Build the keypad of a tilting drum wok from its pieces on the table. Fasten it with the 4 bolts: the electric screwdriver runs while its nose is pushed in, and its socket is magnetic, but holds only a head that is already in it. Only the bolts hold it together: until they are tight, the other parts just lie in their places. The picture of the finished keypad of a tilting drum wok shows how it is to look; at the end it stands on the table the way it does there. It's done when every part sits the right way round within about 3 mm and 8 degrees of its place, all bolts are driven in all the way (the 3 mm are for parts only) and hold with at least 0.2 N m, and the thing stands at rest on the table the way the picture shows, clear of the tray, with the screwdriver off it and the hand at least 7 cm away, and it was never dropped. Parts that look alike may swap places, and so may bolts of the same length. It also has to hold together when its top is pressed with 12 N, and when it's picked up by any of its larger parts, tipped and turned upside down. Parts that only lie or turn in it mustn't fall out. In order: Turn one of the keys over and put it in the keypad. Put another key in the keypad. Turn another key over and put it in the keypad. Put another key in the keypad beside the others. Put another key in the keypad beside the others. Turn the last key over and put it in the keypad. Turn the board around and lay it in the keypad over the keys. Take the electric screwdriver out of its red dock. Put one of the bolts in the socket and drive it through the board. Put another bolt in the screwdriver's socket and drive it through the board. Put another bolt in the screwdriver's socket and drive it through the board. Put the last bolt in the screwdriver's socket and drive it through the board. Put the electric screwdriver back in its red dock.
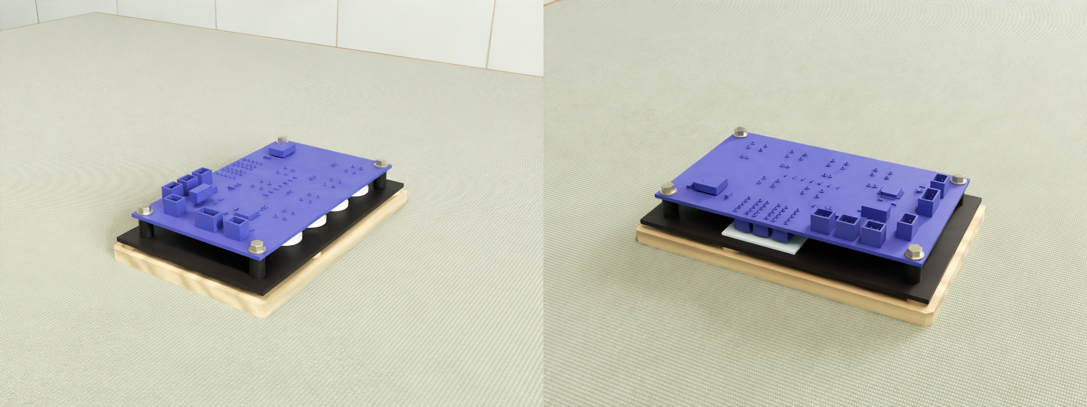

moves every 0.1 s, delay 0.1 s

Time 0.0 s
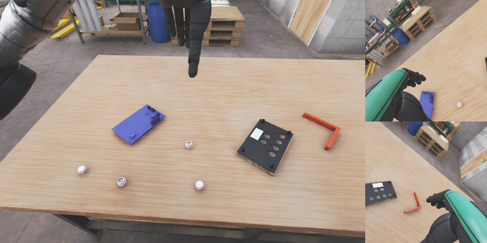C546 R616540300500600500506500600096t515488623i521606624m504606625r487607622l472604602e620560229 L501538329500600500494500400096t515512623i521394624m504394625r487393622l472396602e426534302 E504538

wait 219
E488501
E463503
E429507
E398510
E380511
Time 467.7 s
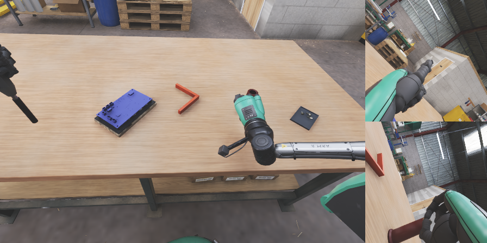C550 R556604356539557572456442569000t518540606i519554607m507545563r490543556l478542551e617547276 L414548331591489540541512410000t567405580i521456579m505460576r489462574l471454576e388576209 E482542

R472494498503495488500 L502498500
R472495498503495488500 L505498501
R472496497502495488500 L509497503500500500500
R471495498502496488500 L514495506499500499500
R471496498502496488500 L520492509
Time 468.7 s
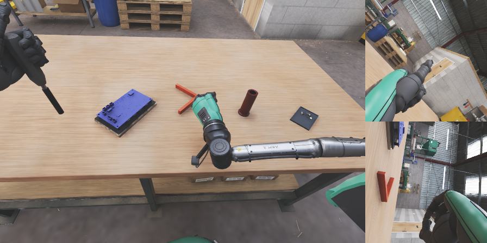C550 R525598354547530583425464555000t518540606i519554607m507545563r490543556l478542551e601562290 L432544340590486540542509410000t567405580i521456579m505460576r489462574l471454576e387574217 E482542

R468496498501496488500 L547487522497500498500r500500496
R468496499500496488500 L549487520497500498500e491453539
R468495499499496488500 L549487519497499498500
R467493499499496487500 L548489519496499499500m500500495
R467493498498497487500e471504515 L546489520497499500500r500500496
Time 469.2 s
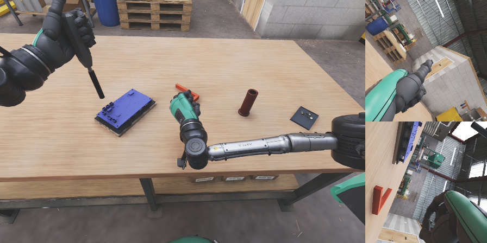C550 R509595353546518587415481549000t518540606i519554607m507545563r490543556l478542551e589567297 L457536351590482540542503409000t566405580i521457579m505461576r489462574l471454576e384557237 E482542

R466492497497498488500 L543491520497499500500
R466491496496498488500 L540494519497499499500
R467491497496498489500 L534496517497500499500r500500496
R470492498497498490500 L528498514
R473493498497498491500e473497509 L521500510498500500500
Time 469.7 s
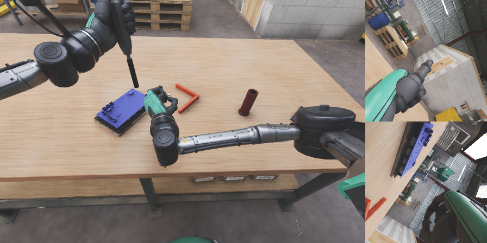C550 R491591352546512588411504546000t518540606i519554607m507545563r490543556l478542551e573569303 L479533361589481541542498409000t566405580i521457579m505461576r489462573l471454575e393546255 E482542

R478494499497499493500 L515503506
R483494499498499495500 L509503502
R488496499499499496500 L505503500
R492497500 L502502499
R496499500499500499500 L502501499
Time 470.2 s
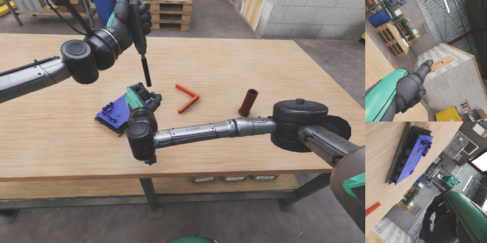C550 R480588351546510588412517544000t518540606i519554607m507545563r490543556l478542551e562569307 L486534364589481542542496409000t566405580i521457579m505461576r489462573l471454575e398546261 E482542

hold
hold
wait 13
Rt502512493
hold
hold
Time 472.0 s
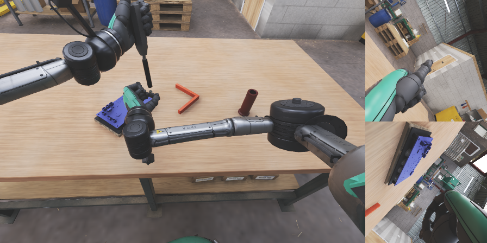C550 R479588352546510588412518544000t518540606i519554607m507545563r490543556l478542551e561569307 L486535364589481542542496409000t566405580i521457579m505461576r489462573l471454575e398546261 E482542

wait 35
L500499499
L500499498500502500500
L501499495500506499500
L501499493501510499500
L502499491501513499500
L502501491501515499500
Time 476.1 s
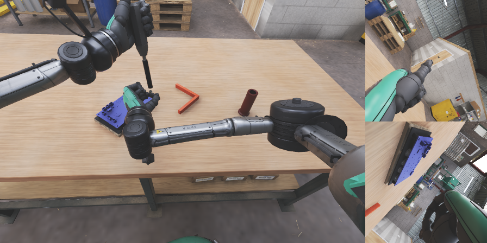C550 R479588352546510588412518544000t518540606i519554607m507545563r490543556l478542551e561569307 L487534362592479532532497405000t566405580i521457579m505461576r489463573l471454575e397550260 E482542

R500499500 L501500493501513499500
L500500495501509499500
L500499496501505499500
R500499499
L501499499500501500500
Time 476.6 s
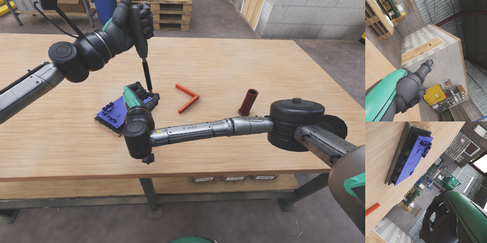C550 R479588352546510588412518544000t518540606i519554607m507545563r490543556l478542551e561569307 L487535358596477516515498401000t566405580i521457579m505461575r489463573l471454575e401562257 E482542

hold
hold
L500499499
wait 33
R501499500501499499500
R501498499501496499500
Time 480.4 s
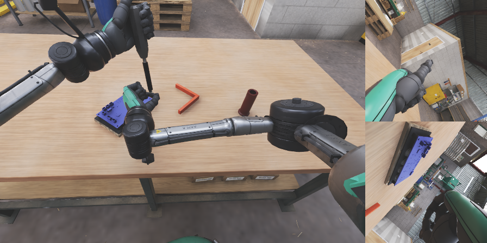C550 R479588352546510588412518544000t518540606i519554607m507545563r490543556l478542551e561569307 L487535358596477515515497401000t566405580i521457579m505461575r489463573l471454575e401563257 E482542

R501497499501494499500
R501496499
R501496500
Lr500500496
hold
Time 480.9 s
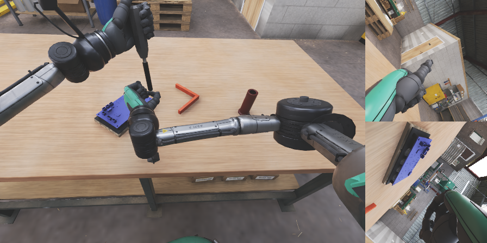C550 R479586352541508591410519539000t518540606i519554607m507545563r490543556l478542551e564567307 L487535358596477515515498401000t566405580i521457579m505461575r489463573l471454575e401563257 E482542

hold
R501498501
hold
R501499500498501501500
R501499499494501503500
R500498499490501505500
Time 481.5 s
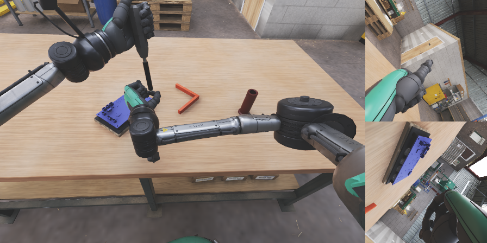C550 R480586352541509591410519539000t518540606i519554607m507545563r490543556l478542551e564567307 L487535358596477515515498401000t566405580i521457579m505461575r489463573l471454575e401563257 E482542

R500498499489502506500
R500498499490502505500
R499499498492502504500
R499499499494501503500
R500499499
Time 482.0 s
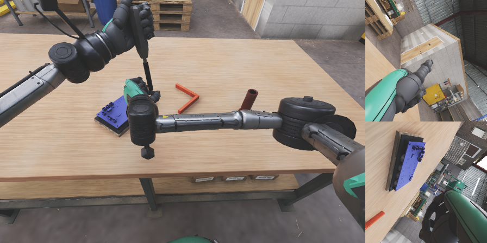C550 R479586351542528586410517539000t518540606i519554607m507545563r490543556l478542551e564567307 L487535358596476515515498401000t566405580i521457579m505461575r489463573l471454575e401563257 E482542

R500498499500500500500
R500499499502500499500 Lm500500495
R500499500503499499500
hold
Li500501496
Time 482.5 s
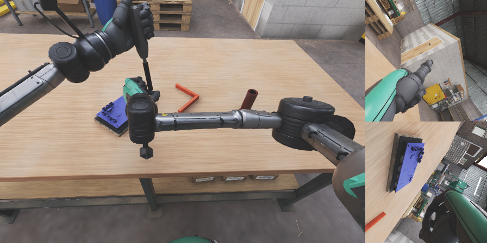C550 R479586351542529586409517539000t518540606i519554607m507545563r490543556l478542551e564567307 L487535358596476515515497401000t566405580i521457579m505461575r489463573l471454575e401563257 E482542

hold
hold
Ll500501499
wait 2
Ll500501498
hold
Lr500500496
hold
Lm500499495
hold
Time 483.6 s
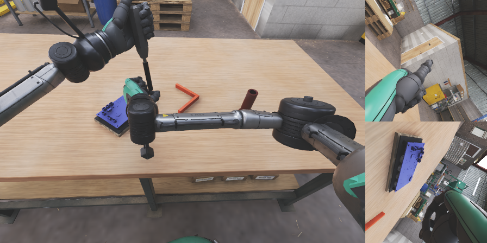C550 R479586351542528586409517538000t518540606i519554607m507545563r490543556l478542551e564567307 L487535358596476515515498401000t566405579i521457579m505462575r489463573l471455575e401563257 E482542

hold
hold
hold
hold
hold
hold
hold
hold
hold
hold
hold
hold
hold
hold
hold
hold
hold
hold
hold
hold
Rt501512493
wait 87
Rt501511494i503488491
Rt500505497i501494496
Rt500499500i501500500
Ri500501500
Rt500498500i500502500
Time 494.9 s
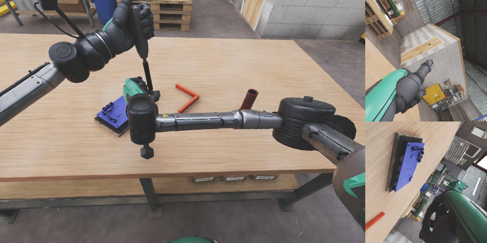C550 R479586351542528586409517538000t518540606i519554607m507545563r490543556l478542551e564567307 L487535358596476515515498401000t566405579i521457579m505462575r489463573l471455575e401563257 E482542

Rt500498500i499502500 L500499500500500501500
Rt500498500i500502500
Lr500500496
L500499499
Rt500499500i500501500
hold
Rt500498500i500502500 L500497500
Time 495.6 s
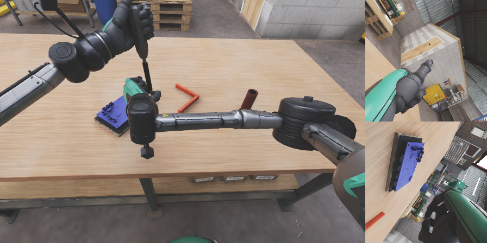C550 R479586351542528586409517538000t518537606i519558607m507545563r490543556l478542551e565567307 L487535358596477515515498401000t566405579i521458579m505462575r489464572l471455575e401563257 E482542

Rt500497500m500499505r500498503l500499501 L500495500
R500500499i499502501m500498507r500498506l500498505 L499490501
R499499497m500499508r500498506l500499504 L499485501
R497500492t499499501m500500506r500500503l500499503 L499483502
R494501487t500500501i500499500m500500505r500500505l501499505e492501501 L499485501
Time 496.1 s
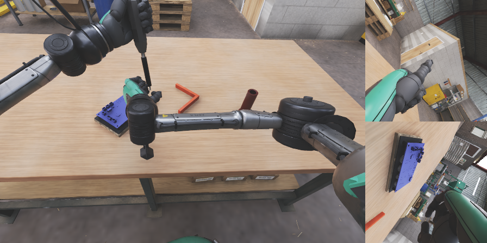C550 R479586351542528586409517538002t518534606i518560608m507543570r490540562l478540555e564567307 L487530359596477515515498401000t566405579i521458579m505462575r489464572l471455575e400560258 E482542

R488504484499500500500t500501500i500498499 L498490501
R483506485497499500500t501504498i501496498m499500500r500500502l501500502
R479509491494497502500t501508496i502492496m500500497r500500497l500501498
R477511500491496504500t501511494i502490494r500500497l501500497
R479511506488495506500t501510495i502491495m500500497r500500497l501500497
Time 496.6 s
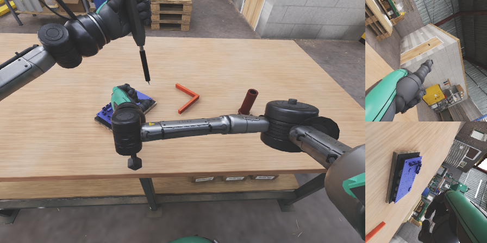C550 R471589345539534586408518535000t518539604i520554605m506543572r490540564l479540558e558569307 L486527359596477515515498401000t566405579i521458579m505462575r489464572l471455575e400556259 E482542

R482509508487494509500t501510495i501492496m500500497r500500497l501500498 L501498499
R486507508486493511500m500500497l500500498 L500494499
R487506506485493512500t501510495i500491496m500500497r500500497l500500498 L500487500
R488505506485493512500t501511494m500500497r500501497l500500498 L500475500
R488505506486493513500i499490495m500500497l500501498e509498500 L502462500
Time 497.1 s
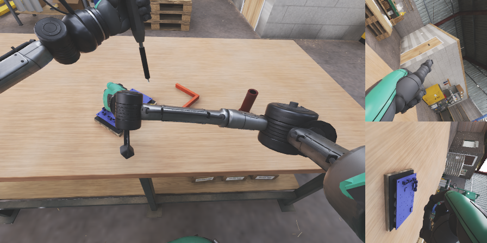C550 R461595348522560577403509521000t518542604i521552605m506543567r490540560l479539554e558571306 L486524359596477515515498401000t566405579i521458579m505462575r489464572l471455575e399554259 E482542

R489506507487493513500t502512493i501489494m500500497r500501498l500501498 L502456499
R490505507487493513500i502489494m500501498r499501498 L501456499r500499496
R491506506487492513500t502513492i501489493m500501498l500501499 L500465498
R491506507487492513500i501488493m500501499r499501499 L500476499
R491506507487492513500i502488493m500501499r500501499l500501499 L500488499
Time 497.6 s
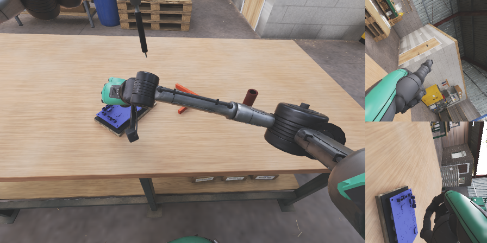C550 R455599351497579561401490508000t517542605i520552606m506544563r490542557l479541552e562571306 L487504359596477515515498401000t566405579i521458578m505462575r489463572l471455575e397535261 E482542

R491505507487493514500r500502499 L499495500
R492505507488493514500t503514492r500501499
R493505506488493514500
R494505505488493514500
R495504505488493515500t503514491i503487492
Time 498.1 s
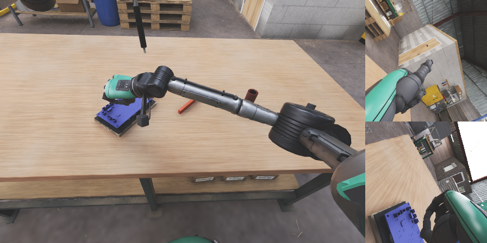C550 R449602353470587540405467501000t517542606i520552607m506545563r490543556l478542551e564570305 L487502359596477515515498401000t566405579i521458578m505462575r489463572l471455575e397533261 E482542

R495504505489493515500 L499502499
R494504506489494515500 L496506498501499501500
R493505505489494515500 L491516497501497502500
R494505505489494515500t503515490 L485527495502494503500
R494507503490494514500 L480537492503493504500
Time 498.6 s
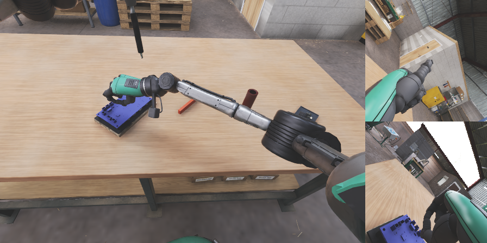C550 R445605356445581517417444500000t517542606i519551607m506545563r490543556l478542551e561574303 L484507359596478518518499402000t566405579i521458578m505462575r489463572l471455575e395535260 E482542

R494508502491494513500i503487491 L477543490503492505500
R496512501493496509500 L476546490503491504500
R499515501496498506500 L477547489503491504500
R500516500498499503500 L477547489504491504500e492533477
R500515500 L477545491504491503500
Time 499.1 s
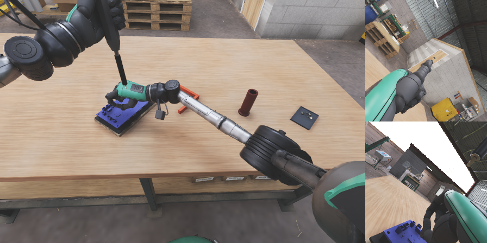C550 R443610357430572503428430502000t517542606i519551607m506545563r490543556l478542551e551582298 L472531354593484532534506406000t566405579i521458578m505462575r489463572l471455575e388548249 E482542

R500512500 L477545492504491503500
R500507500 L479545492503492503500
L482543493503493502500
R501500500 L485538494503494501500
R501500500 L490531496
